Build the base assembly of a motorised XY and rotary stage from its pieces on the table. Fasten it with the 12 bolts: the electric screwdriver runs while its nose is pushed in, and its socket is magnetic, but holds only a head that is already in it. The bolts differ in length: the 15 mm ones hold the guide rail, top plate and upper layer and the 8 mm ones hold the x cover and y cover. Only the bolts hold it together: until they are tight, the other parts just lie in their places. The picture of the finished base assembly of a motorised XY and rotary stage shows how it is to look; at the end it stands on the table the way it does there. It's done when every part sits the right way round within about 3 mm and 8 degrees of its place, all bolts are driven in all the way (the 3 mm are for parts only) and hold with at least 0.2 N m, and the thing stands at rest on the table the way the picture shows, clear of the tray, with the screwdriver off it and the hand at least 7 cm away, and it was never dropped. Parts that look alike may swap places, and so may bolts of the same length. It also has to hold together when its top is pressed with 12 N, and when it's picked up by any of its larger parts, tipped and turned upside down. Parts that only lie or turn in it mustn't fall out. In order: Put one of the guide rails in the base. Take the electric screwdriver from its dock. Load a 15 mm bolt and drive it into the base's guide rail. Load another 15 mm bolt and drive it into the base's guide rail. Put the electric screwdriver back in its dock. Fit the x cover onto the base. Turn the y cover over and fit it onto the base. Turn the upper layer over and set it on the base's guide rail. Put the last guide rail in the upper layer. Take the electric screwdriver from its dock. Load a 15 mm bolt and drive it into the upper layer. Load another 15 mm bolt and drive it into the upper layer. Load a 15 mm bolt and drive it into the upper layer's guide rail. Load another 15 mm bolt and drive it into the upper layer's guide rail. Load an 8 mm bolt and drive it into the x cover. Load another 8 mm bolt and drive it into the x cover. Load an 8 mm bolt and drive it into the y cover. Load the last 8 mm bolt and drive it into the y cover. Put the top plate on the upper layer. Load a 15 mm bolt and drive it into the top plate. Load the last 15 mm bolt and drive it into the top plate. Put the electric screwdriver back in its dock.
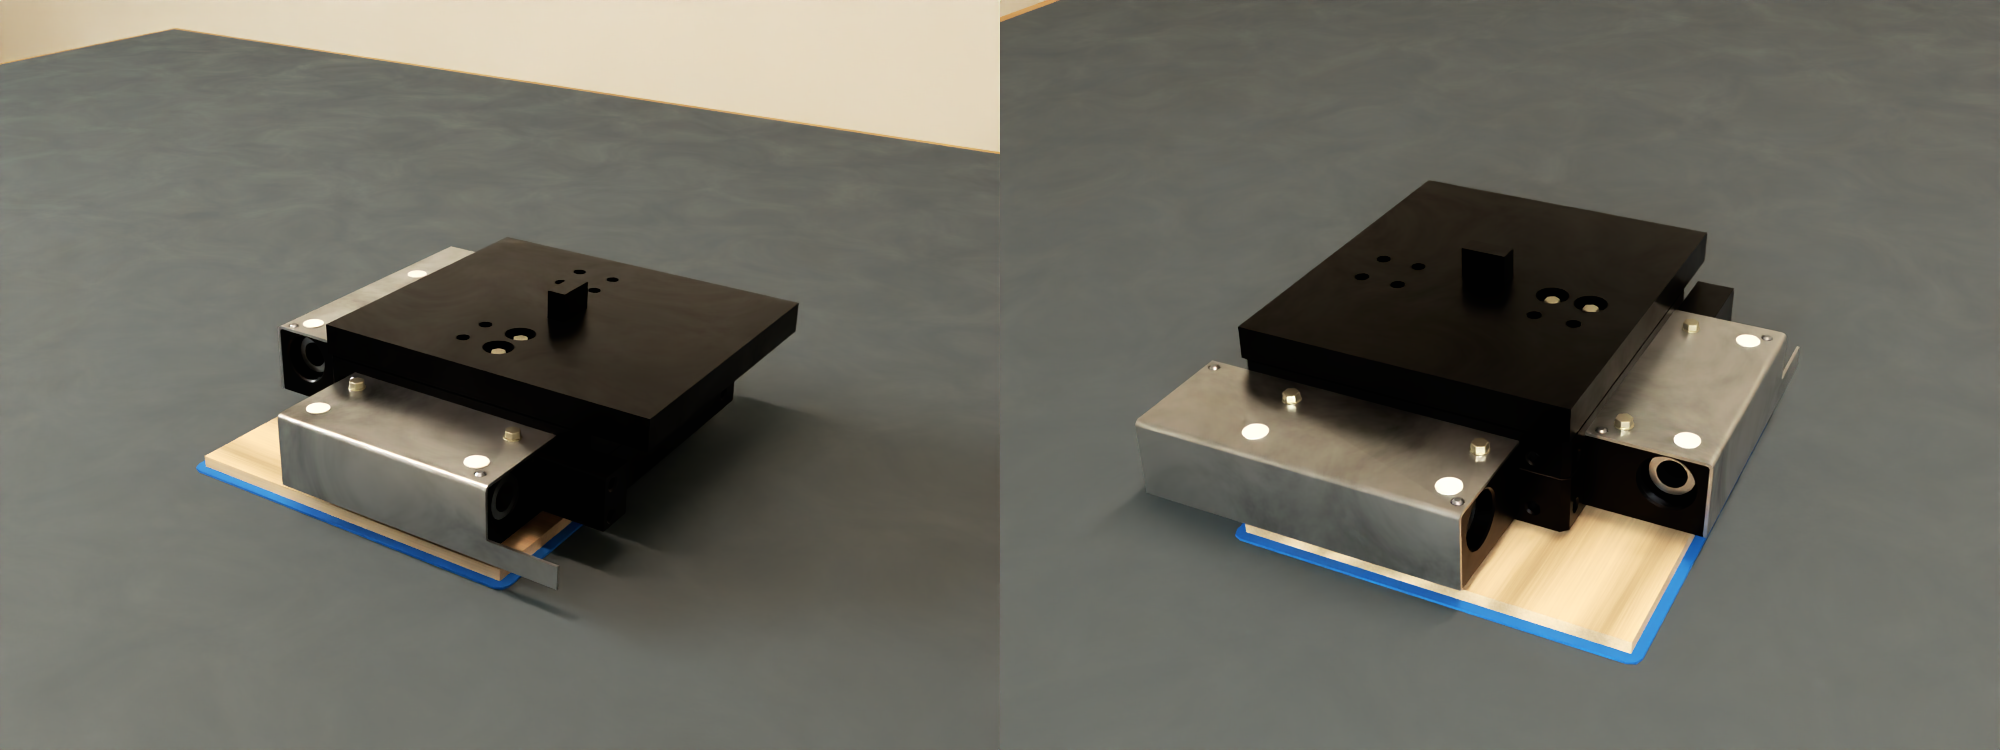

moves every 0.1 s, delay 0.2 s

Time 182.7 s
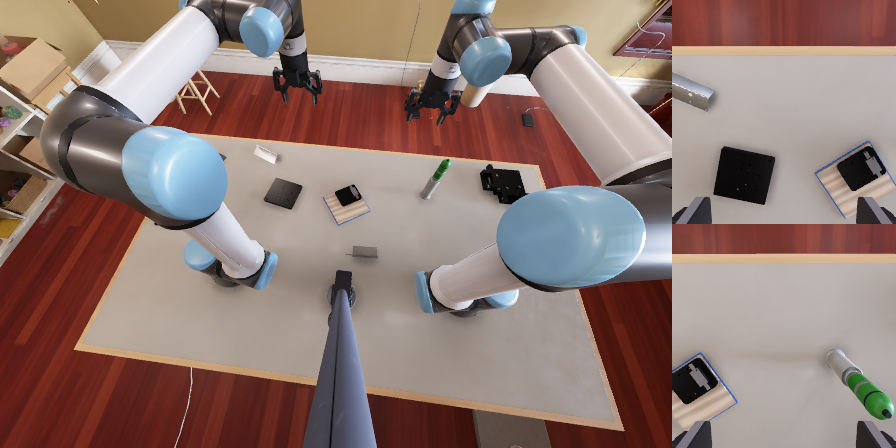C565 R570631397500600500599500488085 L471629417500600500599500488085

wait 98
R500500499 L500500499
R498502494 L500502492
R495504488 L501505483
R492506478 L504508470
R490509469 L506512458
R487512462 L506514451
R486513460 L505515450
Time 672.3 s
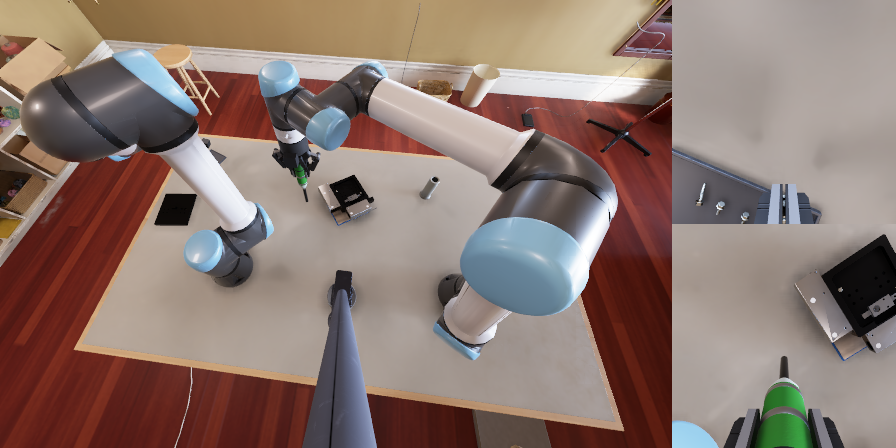C565 R473643356500600501599500488031 L362697408521597491493492401002

L544499482481477491500
L544499481480477493500
L544499480479478494500
L544498480478479495500
L544497480476479496500
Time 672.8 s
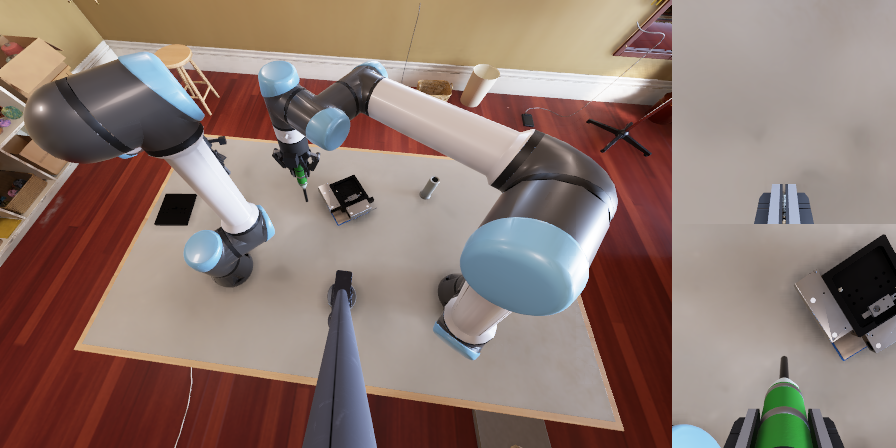C565 R473643356500600501599500488031 L386696398543587475531460414002

L542497481475479498500
L542498482474480499500
L541499482473481500500
L542499481472482501500
L543500479470483502500
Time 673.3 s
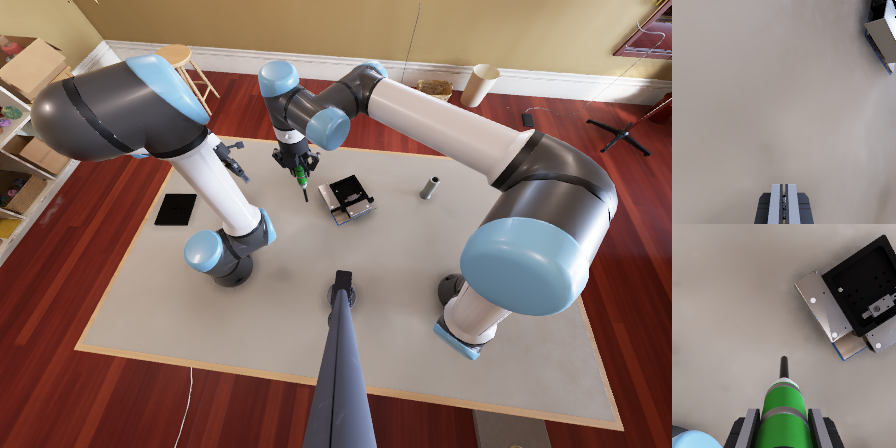C565 R473643356500600501599500488031 L409695387559570461555429456002

L543499479470483503500
L542499480469484504500
L542498480468486506500
L542498480468487507500
L543499479467487508500
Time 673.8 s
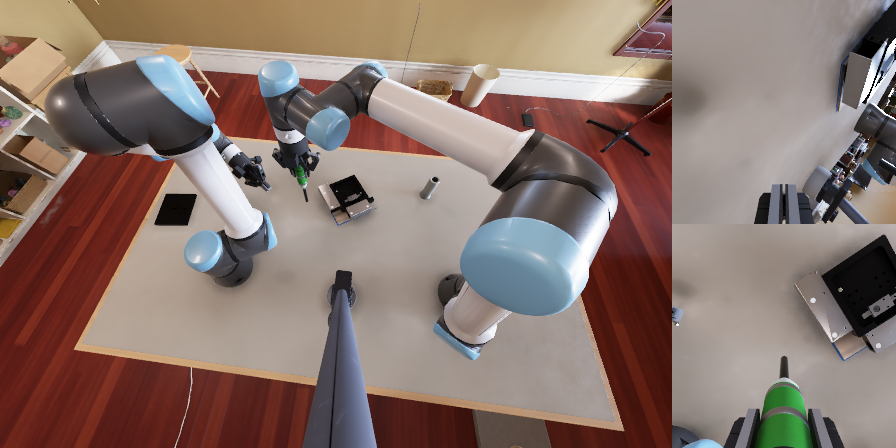C565 R473643356500600501599500488031 L433694376571549449564426518002

L543498480467489509500
L543497482467490509500
L542497482467491510500
L539497482469492510500
L531496485477494508500
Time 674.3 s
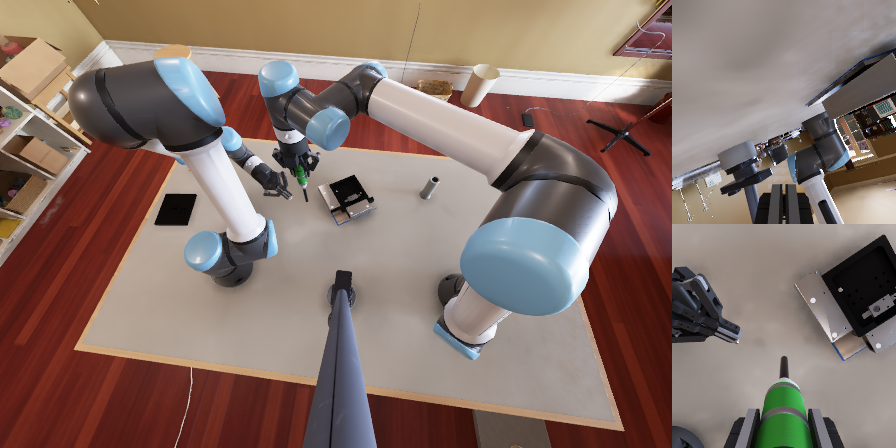C565 R473643356500600501599500488031 L456693366576526441564464567002

L522496489485496505500
L513497493
L506498496498499500500
L502499499
hold
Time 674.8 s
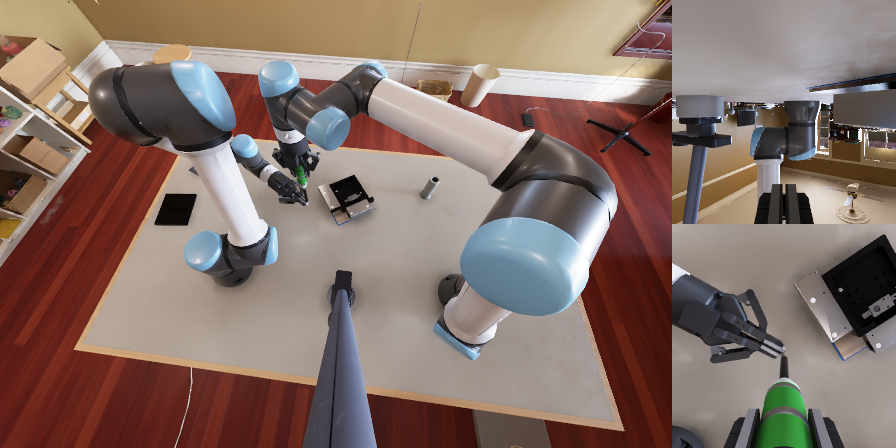C565 R473643356500600501599500488031 L471691358579514440560500580002

hold
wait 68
R500500500
R500503501
R500506501
R500506501
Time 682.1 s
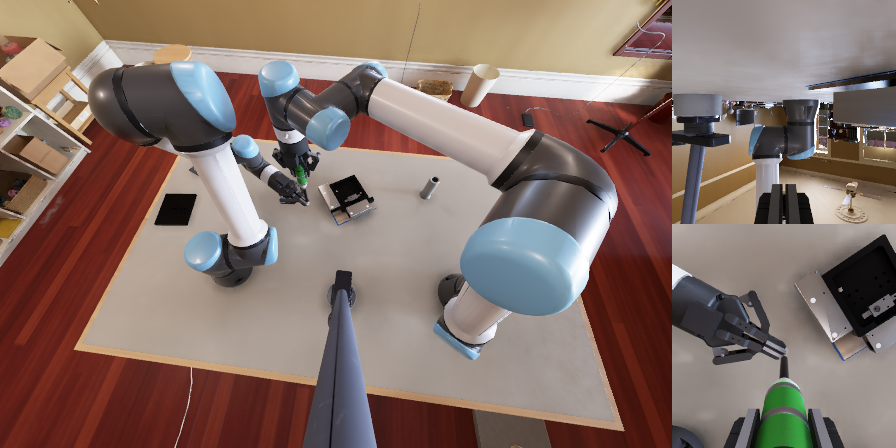C565 R473643356500600501599500488031 L471691358579514441560500580002

R501505501
R501504501
R500504500
R500505500
R500506500
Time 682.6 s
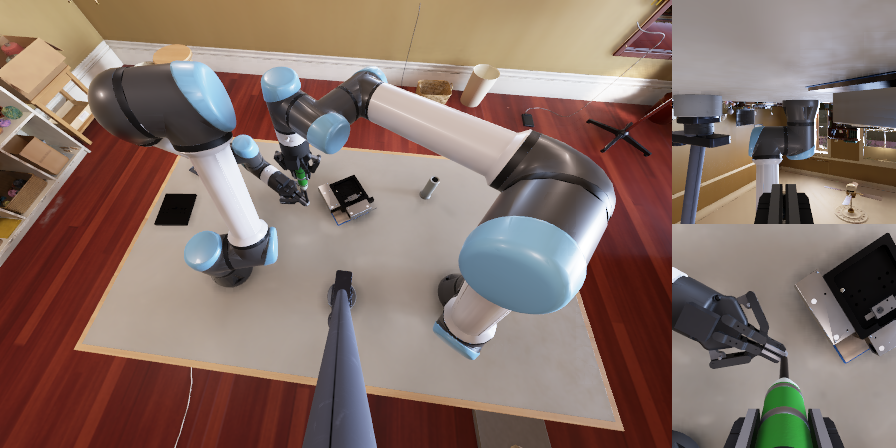C565 R473646357500600501599500488031 L471691358579514441560500580002

R500505500
R500505500
R500503500
R500502500
R500500500
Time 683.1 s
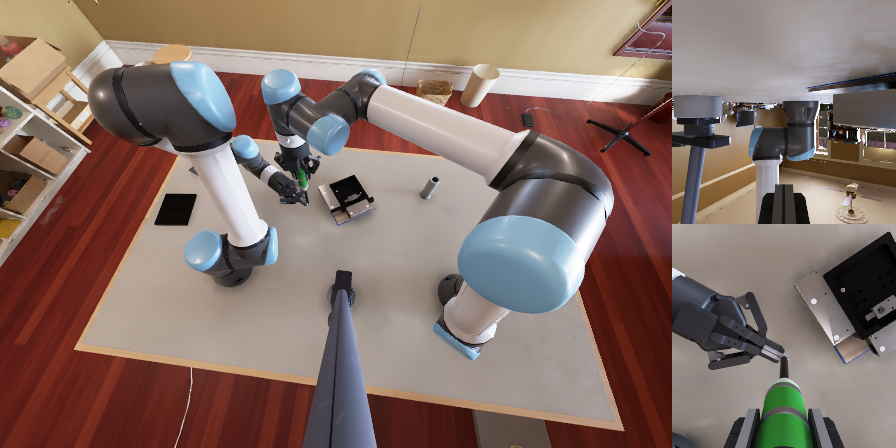C565 R473647357501600501599499488031 L471691358579514441560500580000

R500500500
hold
hold
hold
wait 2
L501499500499500500506
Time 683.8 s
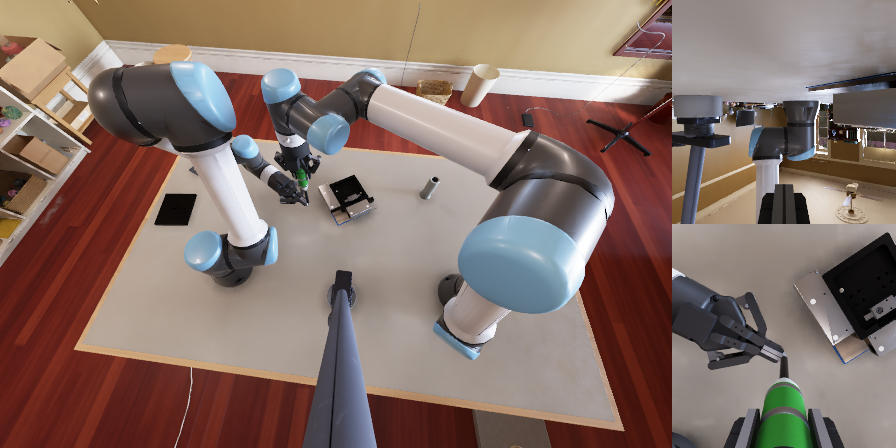C565 R474647357501600501599499488031 L471691358579514441560500580000

R501500500 L501500500
R501499501
L500501500
R500498500
R500495500
R499490500
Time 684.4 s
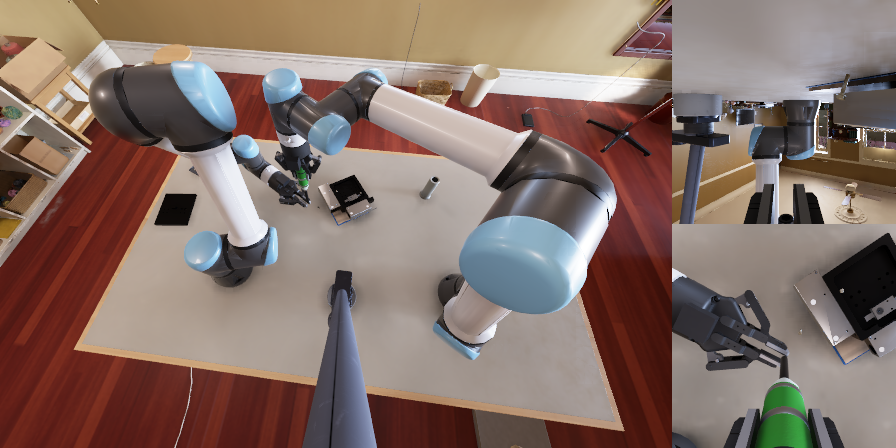C565 R474647357500600501599500488031 L472691358579514441560500580012

R499487500
R500488499
R501491500
hold
hold
